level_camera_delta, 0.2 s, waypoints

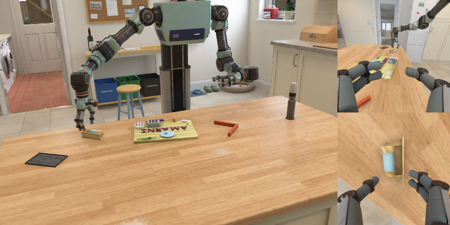R -432 553 1394, 1 100 1, -35 1 -94, 65, tips 0 -41 146, 12 41 147, -12 41 147. L 244 410 1608, -94 9 -33, -33 0 94, 44, tips 0 31 130, 12 -30 131, -12 -30 131. Base. Camera 617, -1 34 94, 100 4 0

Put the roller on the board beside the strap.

R500540502500500499499t500500501i500500500m500500500 L500500501500500500499t500500500i500500500m500500500 B500500500
